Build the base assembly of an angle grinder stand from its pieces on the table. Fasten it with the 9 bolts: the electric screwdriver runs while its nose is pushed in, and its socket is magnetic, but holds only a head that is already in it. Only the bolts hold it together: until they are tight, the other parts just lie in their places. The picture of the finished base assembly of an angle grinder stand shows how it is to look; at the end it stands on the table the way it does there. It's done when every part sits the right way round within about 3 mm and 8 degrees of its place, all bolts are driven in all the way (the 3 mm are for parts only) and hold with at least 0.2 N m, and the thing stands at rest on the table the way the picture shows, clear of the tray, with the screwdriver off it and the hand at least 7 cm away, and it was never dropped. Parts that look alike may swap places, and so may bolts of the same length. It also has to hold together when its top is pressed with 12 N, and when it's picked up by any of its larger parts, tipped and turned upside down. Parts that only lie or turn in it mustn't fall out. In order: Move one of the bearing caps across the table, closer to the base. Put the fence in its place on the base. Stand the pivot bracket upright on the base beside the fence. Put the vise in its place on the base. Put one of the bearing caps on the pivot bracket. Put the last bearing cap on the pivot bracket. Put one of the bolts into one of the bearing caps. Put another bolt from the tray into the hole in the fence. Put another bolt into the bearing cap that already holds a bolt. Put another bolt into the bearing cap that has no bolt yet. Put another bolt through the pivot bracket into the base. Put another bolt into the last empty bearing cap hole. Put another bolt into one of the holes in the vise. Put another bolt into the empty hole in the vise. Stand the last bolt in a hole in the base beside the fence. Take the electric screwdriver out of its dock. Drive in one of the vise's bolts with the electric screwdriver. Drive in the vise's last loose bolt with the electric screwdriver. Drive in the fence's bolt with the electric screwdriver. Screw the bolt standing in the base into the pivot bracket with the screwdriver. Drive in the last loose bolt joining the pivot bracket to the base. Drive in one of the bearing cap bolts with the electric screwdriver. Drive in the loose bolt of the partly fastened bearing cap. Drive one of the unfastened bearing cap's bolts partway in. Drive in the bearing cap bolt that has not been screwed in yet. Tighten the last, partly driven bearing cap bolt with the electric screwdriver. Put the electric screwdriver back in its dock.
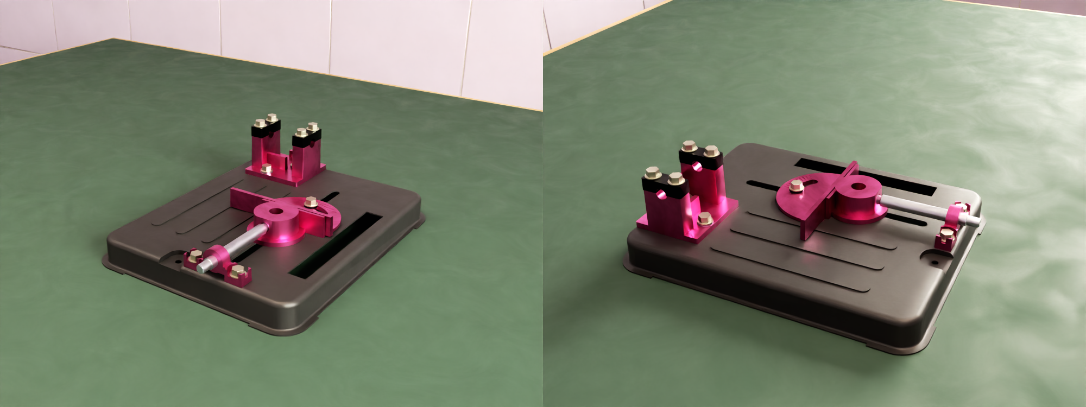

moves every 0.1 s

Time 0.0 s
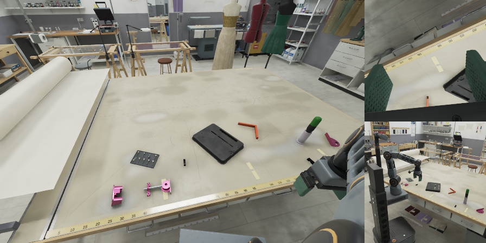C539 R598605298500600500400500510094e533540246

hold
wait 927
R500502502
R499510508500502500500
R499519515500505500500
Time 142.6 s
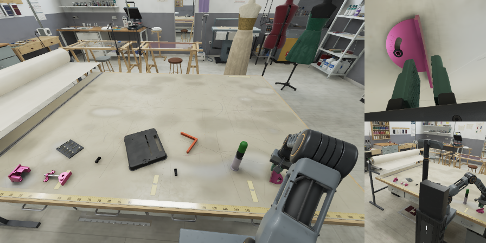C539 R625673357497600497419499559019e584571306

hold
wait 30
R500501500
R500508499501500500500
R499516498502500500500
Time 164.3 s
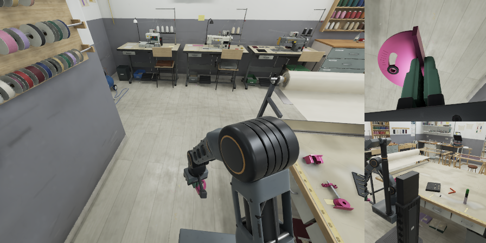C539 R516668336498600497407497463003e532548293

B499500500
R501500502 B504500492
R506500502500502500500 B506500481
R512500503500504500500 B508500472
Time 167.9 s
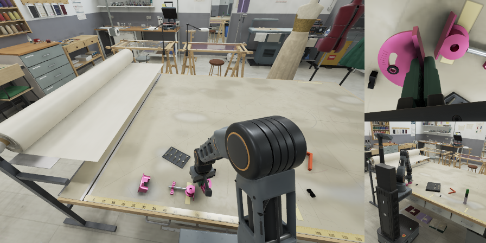C539 R522668338498600497405497469003e535548292

R490500497500497500500 B505499483
R491500497500497500500 B503499490
R490499497500497500500
R491499497500497500500
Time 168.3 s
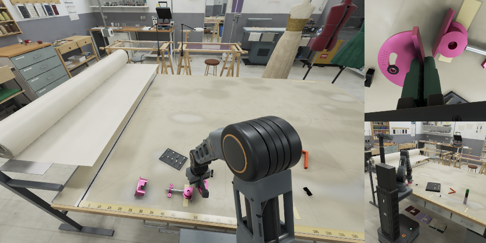C539 R518668336499600497407497465003e533548292

R493499498
hold
R499500500
hold
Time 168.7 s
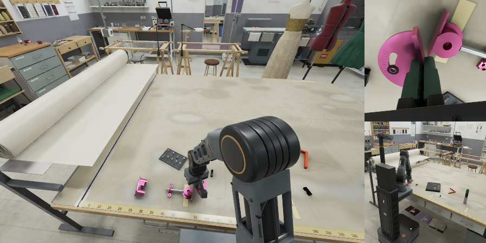C539 R516668336498600497407497464003e532548292

R499500500500499500500
hold
hold
hold
B500500500
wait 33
R501500501500499500500
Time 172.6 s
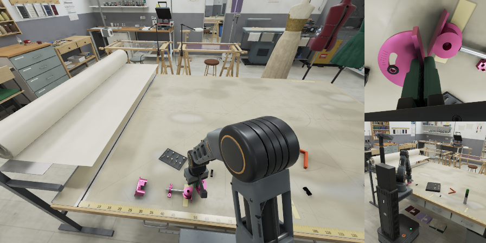C539 R516668336499600497407497463003e532548292

R508500503500496500500
R518499507500492500500
R528499511500488500500
R535500515501485500500
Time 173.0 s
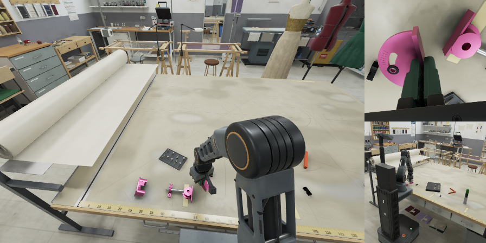C539 R525668340499600496413497451003e535549293

R539500517501483500500
R540500519501482500500
R539500519501482500500
R539501519501481499500
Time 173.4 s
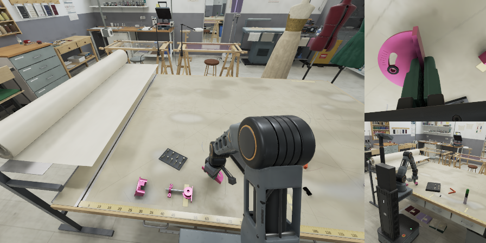C539 R541668347499600497429497430003e542550297

R540500518500481499500
R540500518500482500500
R541500519501482500500
R540500518501482500500
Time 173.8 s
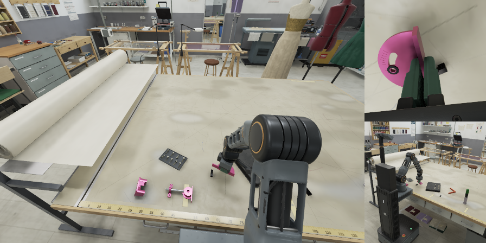C539 R558668355499600498450498413003e550553301

R540499518501482500500
R541499517501482500500
R541500518501482499500
R540501518501481499500
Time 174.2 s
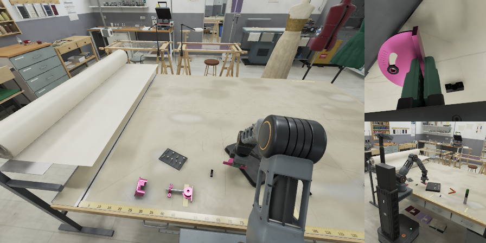C539 R575668362500600498474498403003e558557305

R539501519501481500500
R539500519501482500500
R539499518501482500500
R539500517500482500500
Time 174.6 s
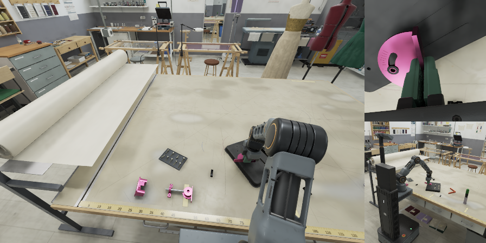C539 R591668370499600499501499400003e566563309

R540501518500482500500
R539502518501482500500
R538502518501482500500
R536504517501484499500
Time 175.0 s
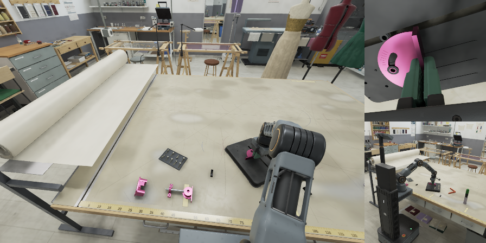C539 R605669376499600499524499403003e574572313

R527509513501488499500
R516512508501492500500
R507508504
R502503501
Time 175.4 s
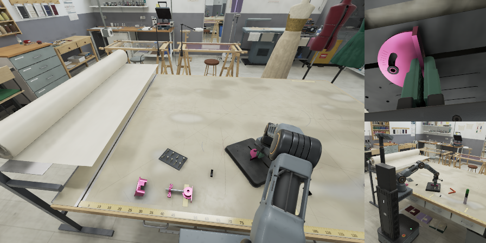C539 R614673380499600500536500407003e578580316

R500500500
hold
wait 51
R501502500
R502504501
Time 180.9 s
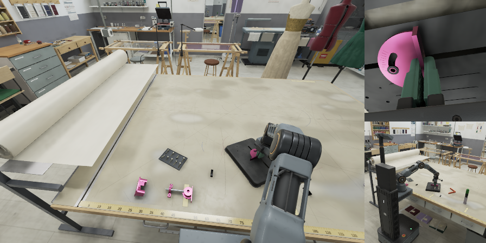C539 R614673380500600500536500407003e579580316

R502505501
R500504501
R499503500
R498502499
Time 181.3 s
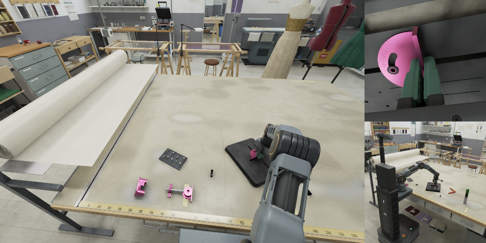C539 R614675380500600500536500407003e579581317

R498502499
R498502499500500500500
R498501499
hold
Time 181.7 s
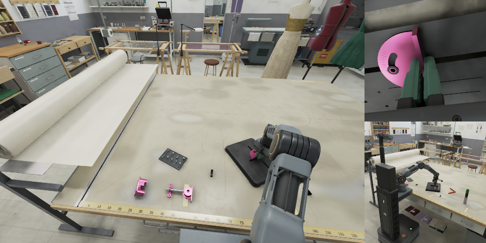C539 R614675380500600500536500407003e579581317

hold
R500501500
hold
hold
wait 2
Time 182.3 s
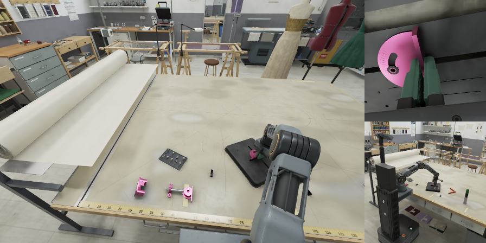C539 R614675380500600500536501407003e579581317

hold
hold
hold
hold
hold
R500501499
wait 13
R500501499500500500515
R500501499500500500510
hold
hold
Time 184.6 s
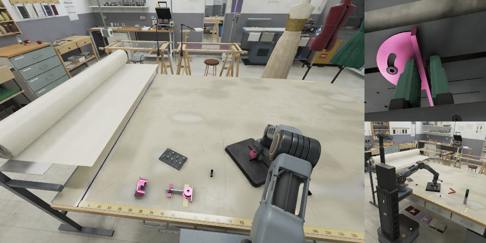C539 R614676380499600501536501407014e579581317

R500498500
R500493500
R500488500
R500485500
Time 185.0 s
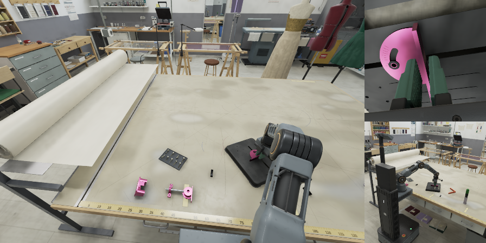C539 R614672380500600501536501407013e579579316

R500487500
R500492500
hold
hold
R500500500
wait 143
R500500500500500500540
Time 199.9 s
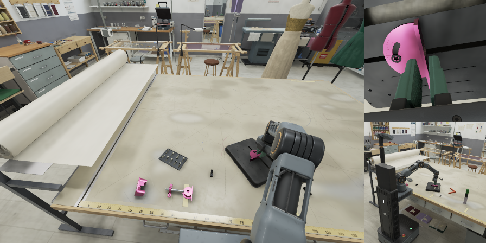C539 R614669380500600501536501407013e578578315

R496500499500502501540
R491499497500506503540
R486498496499510505540
R481497495499513507540
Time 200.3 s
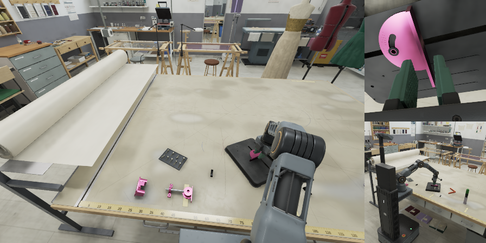C539 R609669379494600500526502403028e577576315

R478497493499516508540
R476496492498517508540
R476497492498517508540
R475497493497517509533
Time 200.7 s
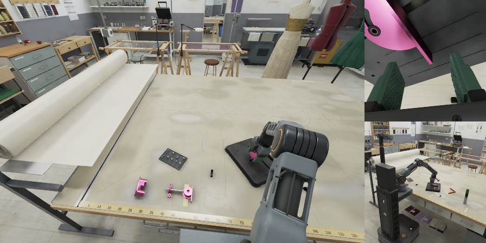C539 R599668375483599501501501400064e575572313

R475497492497517509500
R476497492496516509500
R476497492496516509500
R477497493496517508500
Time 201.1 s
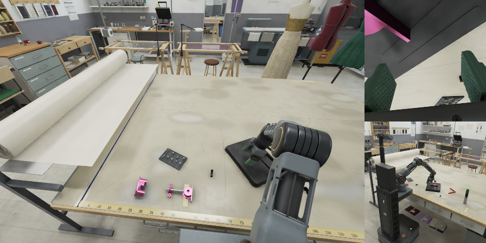C539 R589666372471596501478494403084e573569311

R477497494495517508500
R477496493495516508500
R477496492494516509500
R477497491494516509500
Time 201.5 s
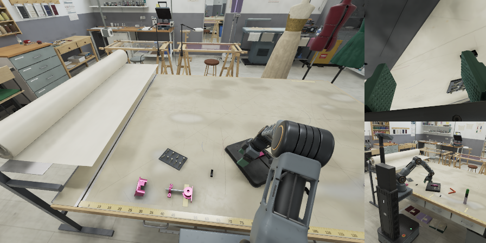C539 R581665370462592502459485410084e571566309

R477498492494515509500
R477498493493515508500
R477497494492516508500
R478497494492515508500
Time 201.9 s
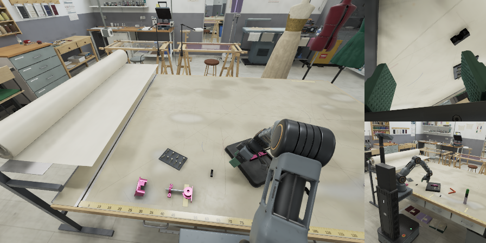C539 R570664366450587503440469426084e569563308

R478497493492515509500
R477497494492515509500
R477497494491514508500
R477497493490514508500
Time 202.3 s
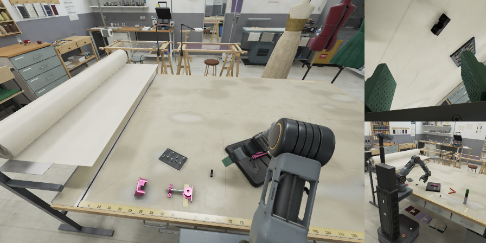C539 R561663364441581504431453445084e567562307

R477498493490514508500
R477499492490514508500
R477499492490514508500
R477498492489514508500
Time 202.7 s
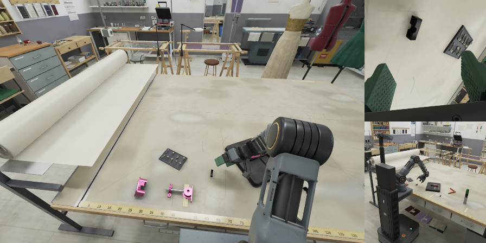C539 R551662360433574506428438468084e565560307

R477498493489513508500
R477499493489512508500
R477500493488512508500
R477499493487512508500
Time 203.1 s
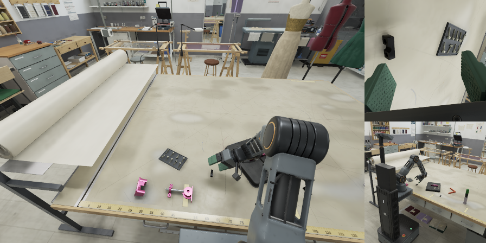C539 R542662358427568507431428489084e562560307

R477499493487512508500
R477499493487512507500
R478499493487512507500
R478500493487511507500
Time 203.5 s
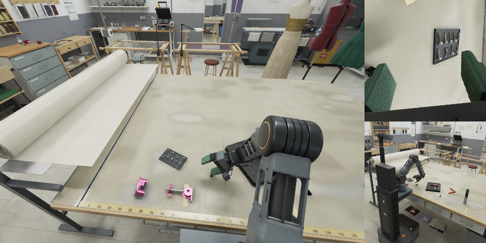C539 R531662355421561508441421518084e559559307

R478501492486511507500
R478502492486510507500
R478501492486510507500
R478501493485510506500
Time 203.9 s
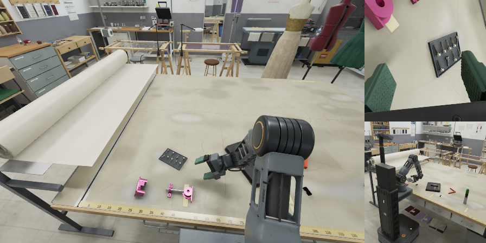C539 R522662351416554509454422543084e556560308

R477501492485510506500
R477501492485510506500
R477502492484510506500
R477502493484509506500
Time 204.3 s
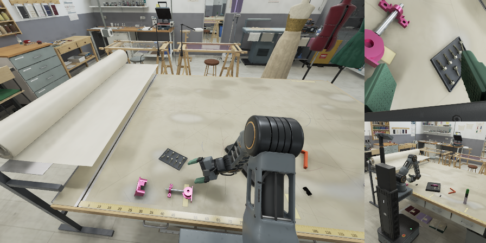C539 R513663349414550509466430563084e552560310

R477502492484508506500
R477502492484508505500
R476502492484508505500
R475503492484508505500
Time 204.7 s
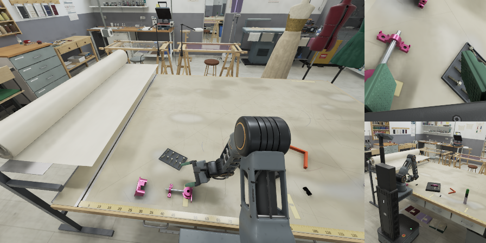C539 R503664345411545508480445581084e547562312

R475504492484508504500
R474503491483508504500
R473503490483508504500
R471504490483507504500
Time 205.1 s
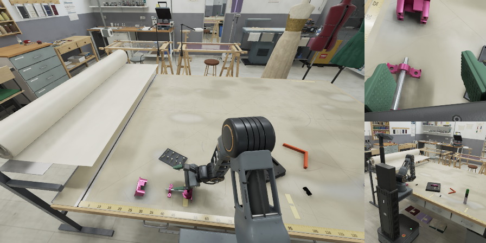C539 R492665342409542508493466594084e540563313

R470504491483507504500
R469504491483507504500
R467505490483506504500
R465507489483505504500
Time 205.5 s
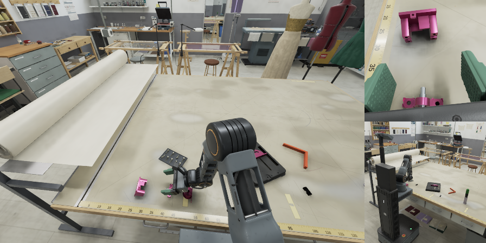C539 R477668337408538507505493600084e530566314

R466508491488502503500
R470509494495497502500
R479507497500496501500
R491504499
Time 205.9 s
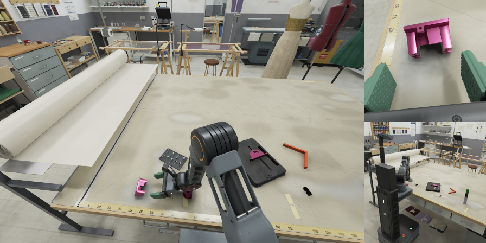C539 R467671335407536502503501600084e521571314

hold
hold
hold
hold
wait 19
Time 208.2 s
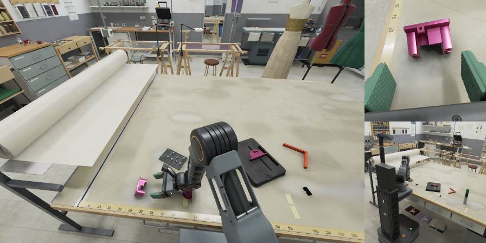C539 R466671335407536502502500600084e521571315

R495501502
R487504505
R478508506
R470512504
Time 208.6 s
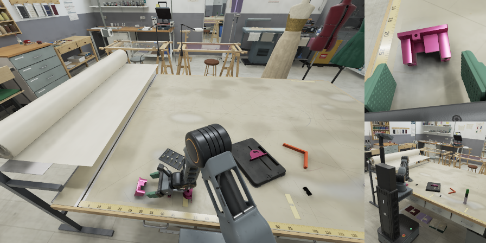C539 R460673337407536502502500600084e518573315

R470512502
R475509501
R483506501
R489504501
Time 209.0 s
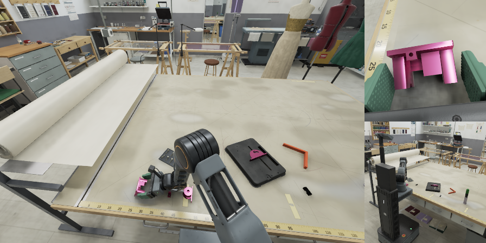C539 R451677337407536502502500600084e510578314

R493502500
hold
hold
hold
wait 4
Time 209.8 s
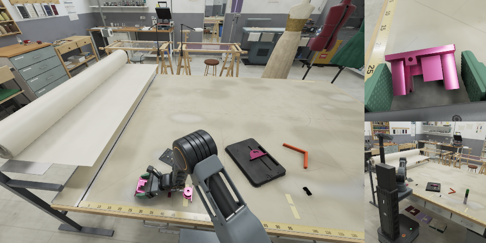C539 R449677337407536502502500600084e509578314

R500500500500499500477
hold
hold
hold
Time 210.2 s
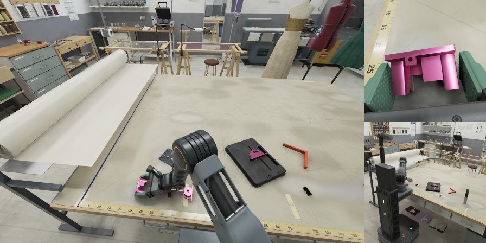C539 R449677337407536501501500600074e509579314

hold
hold
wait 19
R500497500
R500491501
